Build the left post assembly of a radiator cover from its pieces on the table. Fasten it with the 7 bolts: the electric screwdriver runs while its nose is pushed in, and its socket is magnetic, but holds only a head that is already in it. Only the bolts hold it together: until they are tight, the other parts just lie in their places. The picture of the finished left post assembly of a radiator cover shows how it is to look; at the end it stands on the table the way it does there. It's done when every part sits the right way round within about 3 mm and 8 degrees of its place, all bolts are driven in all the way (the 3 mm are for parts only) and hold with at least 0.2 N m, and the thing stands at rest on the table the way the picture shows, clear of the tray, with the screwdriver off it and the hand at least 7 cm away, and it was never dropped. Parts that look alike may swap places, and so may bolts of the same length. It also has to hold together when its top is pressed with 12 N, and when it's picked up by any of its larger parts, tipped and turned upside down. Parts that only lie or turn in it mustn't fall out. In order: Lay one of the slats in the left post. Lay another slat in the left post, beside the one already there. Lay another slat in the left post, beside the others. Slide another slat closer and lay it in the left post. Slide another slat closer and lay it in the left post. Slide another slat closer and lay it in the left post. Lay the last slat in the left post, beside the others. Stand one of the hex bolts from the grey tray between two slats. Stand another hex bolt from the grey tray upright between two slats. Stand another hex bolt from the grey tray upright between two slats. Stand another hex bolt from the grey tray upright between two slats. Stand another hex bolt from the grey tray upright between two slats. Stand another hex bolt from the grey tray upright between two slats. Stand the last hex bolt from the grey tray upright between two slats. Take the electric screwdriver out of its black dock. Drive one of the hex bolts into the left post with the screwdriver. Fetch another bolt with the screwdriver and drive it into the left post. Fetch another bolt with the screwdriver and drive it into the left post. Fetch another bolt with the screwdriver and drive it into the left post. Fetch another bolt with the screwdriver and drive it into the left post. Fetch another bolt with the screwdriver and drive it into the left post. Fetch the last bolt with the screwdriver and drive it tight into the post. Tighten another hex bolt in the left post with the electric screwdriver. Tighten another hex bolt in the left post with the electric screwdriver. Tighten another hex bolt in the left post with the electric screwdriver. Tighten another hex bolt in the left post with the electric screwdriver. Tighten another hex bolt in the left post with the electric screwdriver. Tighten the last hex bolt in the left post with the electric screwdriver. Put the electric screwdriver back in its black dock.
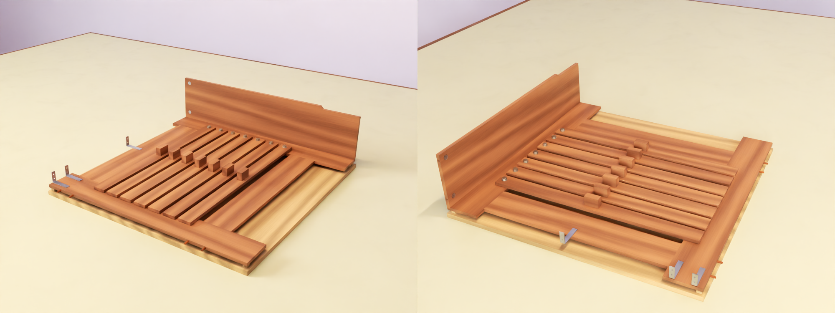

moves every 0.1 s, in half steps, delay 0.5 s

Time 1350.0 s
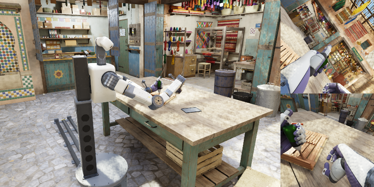C516 R571622668457587526552500586002t517535606i518559608m506543574r490540566l479539560e527611581 L557601685595478477480514403000t568406579i521454588m505460582r489463578l471454579e458604733

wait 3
L500498500
L502498500
hold
hold
L500498500
hold
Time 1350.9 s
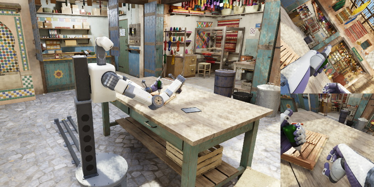C516 R571622668457587526552500586002t517535606i518559608m506543574r490540566l479539560e527611581 L557601685595478477480514403000t568406579i521454588m505460582r489463578l471454579e458604733

hold
hold
hold
hold
hold
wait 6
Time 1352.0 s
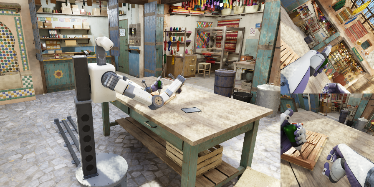C516 R571622668457587526552500586002t517535606i518559608m506543574r490540566l479539560e527611581 L557600685595478477480513403000t568406579i521454588m505460582r489463578l471454579e458604733

hold
hold
hold
hold
hold
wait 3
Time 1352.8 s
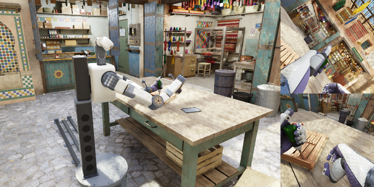C516 R571622668457587526552500586002t517535606i518559608m506543574r490540566l479539560e527611581 L557600685595478477480513403000t568406579i521454588m505460582r489463578l471454579e458604733

hold
hold
hold
hold
hold
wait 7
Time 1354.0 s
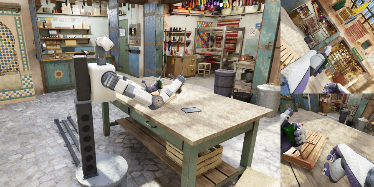C516 R571622668457587526552500586002t517535606i518559608m506543574r490540566l479539560e527611581 L557600685595478477480513403000t568406579i521454588m505460582r489463578l471454579e458604733

hold
hold
hold
hold
hold
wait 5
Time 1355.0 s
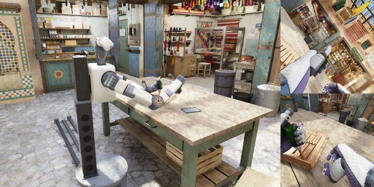C516 R571622668457587526552500586002t517535606i518559608m506543574r490540566l479539560e527611581 L557600685595478477480513403000t568406579i521454588m505460582r489463578l471454579e458604733

hold
hold
hold
hold
hold
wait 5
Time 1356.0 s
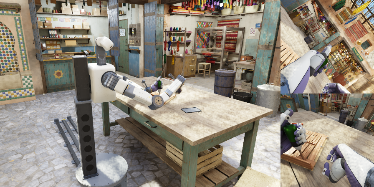C516 R571622668457587526552500586002t517535606i518559608m506543574r490540566l479539560e527611581 L557600685595478477480513403000t568406579i521454588m505460582r489463578l471454579e458604733

hold
hold
hold
hold
hold
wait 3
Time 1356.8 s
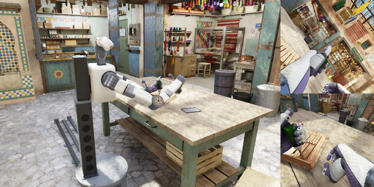C516 R571622668457587526552500586002t517535606i518559608m506543574r490540566l479539560e527611581 L557600685595478477480513403000t568406579i521454588m505460582r489463578l471454579e458604733

hold
hold
L500502500
L500504500
L500506500
L500506500
L500508500
L500510500
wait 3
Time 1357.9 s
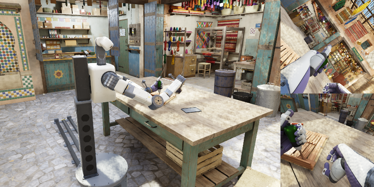C516 R571622668457587526552500586002t517535606i518559608m506543574r490540566l479539560e527611581 L557601685595478477480514403000t568406579i521454588m505460582r489463578l471454579e458604733

hold
hold
hold
L500508500
hold
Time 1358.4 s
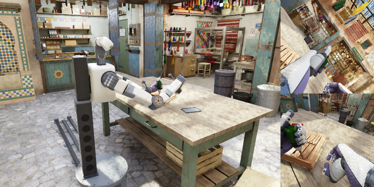C516 R571622668457587526552500586002t517535606i518559608m506543574r490540566l479539560e527611581 L557601685595478477480514403000t568406579i521454588m505460582r489463578l471454579e458605733

hold
hold
L500508500
hold
hold
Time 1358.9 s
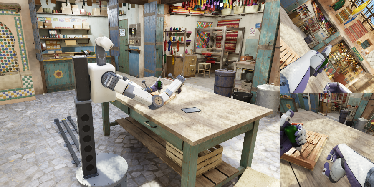C516 R571622668457587526552500586002t517535606i518559608m506543574r490540566l479539560e527611581 L557601685595479477480514403000t568406579i521454588m505460582r489463578l471454579e457605733

hold
hold
hold
hold
hold
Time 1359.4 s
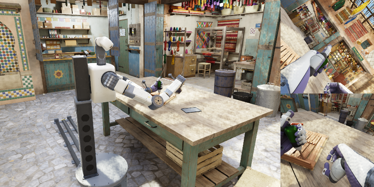C516 R571622668457587526552500586002t517535606i518559608m506543574r490540566l479539560e527611581 L557601685595479477480514403000t568406579i521454588m505460582r489463578l471454579e457605733

hold
hold
L500510500
hold
hold
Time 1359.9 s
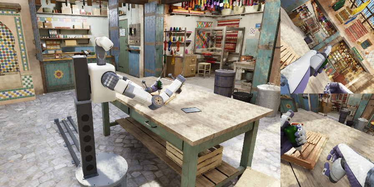C516 R571622668457587526552500586002t517535606i518559608m506543574r490540566l479539560e527611581 L557601685595479477480514403000t568406579i521454588m505460582r489463578l471454579e457605733

hold
hold
hold
hold
Lm500500494
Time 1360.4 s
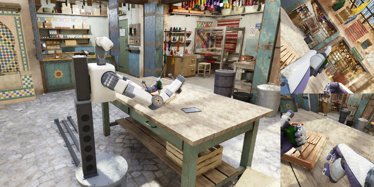C516 R571622668457587526552500586002t517535606i518559608m506543574r490540566l479539560e527611581 L557602685595479477480514403000t568406579i521454588m505460582r489463578l471454579e457605733

hold
L500510500
hold
hold
hold
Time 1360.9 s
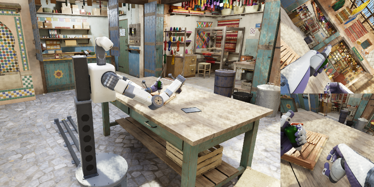C516 R571622668457587526552500586002t517535606i518559608m506543574r490540566l479539560e527611581 L557602685595479477480514403000t568406579i521454588m505460582r489463578l471454579e457605733

hold
hold
hold
L500506500
L500498500
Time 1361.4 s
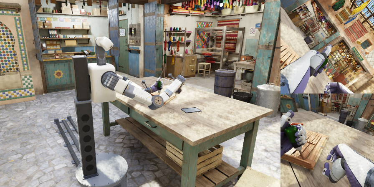C516 R571622668457587526552500586002t517535606i518559608m506543574r490540566l479539560e527611581 L557602685595479477480514403000t569406579i521454588m505461582r489463578l471454579e457605733

L500492500
hold
hold
Lr500500496
hold
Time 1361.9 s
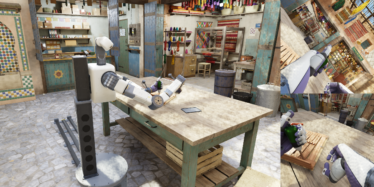C516 R571622668457587526552500586002t517535606i518559608m506543574r490540566l479539560e527611581 L557601685595479477480514403000t569406579i521454588m505460582r489463578l471454579e457605733

hold
Lr500500495
hold
hold
hold
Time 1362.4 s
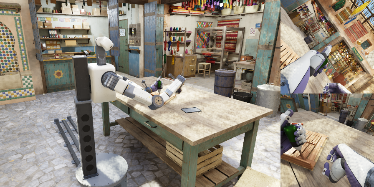C516 R571622668457587526552500586002t517535606i518559608m506543574r490540566l479539560e527611581 L557601685595478477480514403000t569406579i521454588m505461582r489464578l471454579e457605733

hold
hold
hold
hold
Ll500501498
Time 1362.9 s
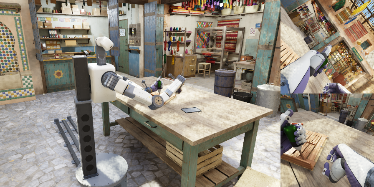C516 R571622668457587526552500586002t517535606i518559608m506543574r490540566l479539560e527611581 L557601685595478477480514403000t569406579i521454588m505461582r489464578l471454579e457605733

hold
Li500501496
hold
hold
hold
hold
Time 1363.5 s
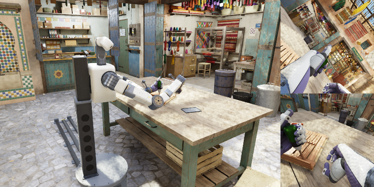C516 R571622668457587526552500586002t517535606i518559608m506543574r490540566l479539560e527611581 L557601685595478477480514403000t569406579i521454588m505461582r489464578l471454578e457605733

hold
hold
hold
hold
hold
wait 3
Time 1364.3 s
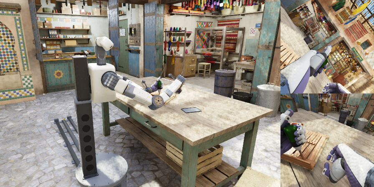C516 R571622668457587526552500586002t517535606i518559608m506543574r490540566l479539560e527611581 L557601685595478477480514403000t568406579i521454588m505461582r489464577l471455578e457605733

hold
hold
hold
hold
hold
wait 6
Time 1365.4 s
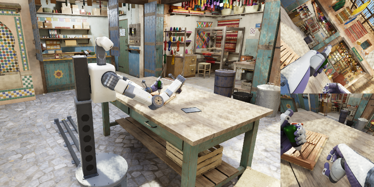C516 R571622668457587526552500586002t517535606i518559608m506543574r490540566l479539560e527611581 L557601685595478477480514403000t568406579i521454588m505461582r489464577l471455578e457605733

hold
hold
hold
hold
hold
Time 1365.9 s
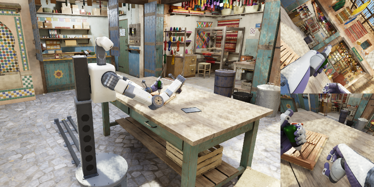C516 R571622668457587526552500586002t517535606i518559608m506543574r490540566l479539560e527611581 L557601685595478477480514403000t568406579i521454588m505461582r489464577l471455578e457605733

hold
hold
hold
hold
hold
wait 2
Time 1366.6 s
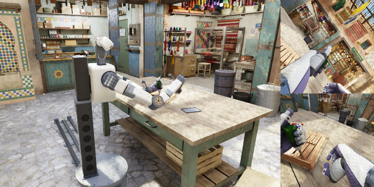C516 R571622668457587526552500586002t517535606i518559608m506543574r490540566l479539560e527611581 L557601685595478477480514403000t568406579i521454588m505461582r489464577l471455578e457605733

hold
hold
hold
hold
hold
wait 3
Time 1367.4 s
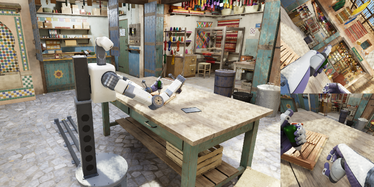C516 R571622668457587526552500586002t517535606i518559608m506543574r490540566l479539560e527611581 L557601685595478477480514403000t568406579i521454588m505461582r489464577l471455578e457605733

hold
hold
hold
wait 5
L500498498
L502498498
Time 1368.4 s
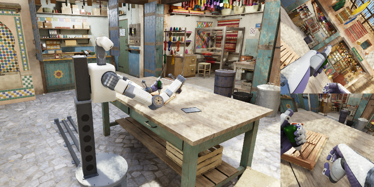C516 R571622668457587526552500586002t517535606i518559608m506543574r490540566l479539560e527611581 L557601685595478477480514403000t568406579i521454588m505461582r489464577l471455578e457605733

hold
L502498500
hold
hold
hold
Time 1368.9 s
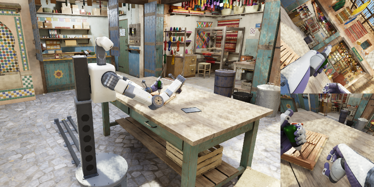C516 R571622668457587526552500586002t517535606i518559608m506543574r490540566l479539560e527611581 L557601685595478477480514403000t568406579i521454588m505461582r489464577l471455578e457605733

hold
hold
hold
hold
hold
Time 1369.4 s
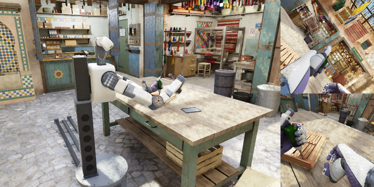C516 R571622668457587526552500586002t517535606i518559608m506543574r490540566l479539560e527611581 L557601685595478477480514403000t568406579i521454588m505461582r489464577l471455578e458605733

hold
hold
hold
hold
hold
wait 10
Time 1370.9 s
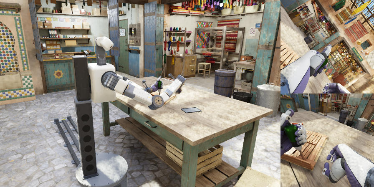C516 R571622668457587526552500586002t517535606i518559608m506543574r490540566l479539560e527611581 L557601685595478477480514403000t568406579i521454588m505461582r489464577l471455578e458605733

hold
hold
hold
hold
hold
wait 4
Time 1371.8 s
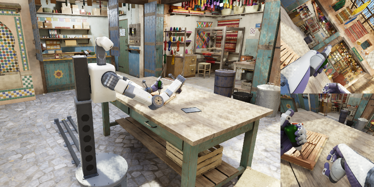C516 R571622668457587526552500586002t517535606i518559608m506543574r490540566l479539560e527611581 L557601685595478477480514403000t568406579i521454588m505461582r489464577l471455578e458605733

hold
hold
hold
hold
hold
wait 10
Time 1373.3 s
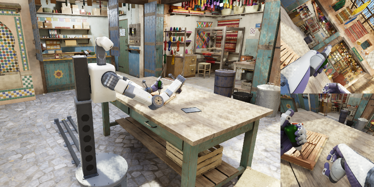C516 R571622668457587526552500586002t517535606i518559608m506543574r490540566l479539560e527611581 L557601685595478477480514403000t568406579i521454588m505461582r489464577l471455578e458605733

hold
hold
hold
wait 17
L500500500
L500504500
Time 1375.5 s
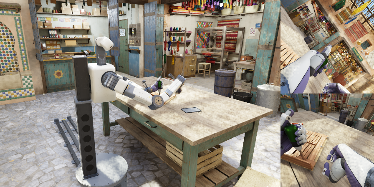C516 R571622668457587526552500586002t517535606i518559608m506543574r490540566l479539560e527611581 L557601685595478477480514403000t568406579i521454588m505461582r489464577l471455578e458605733

L500506500
L498508500
L500510500
L500510500
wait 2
L500508500
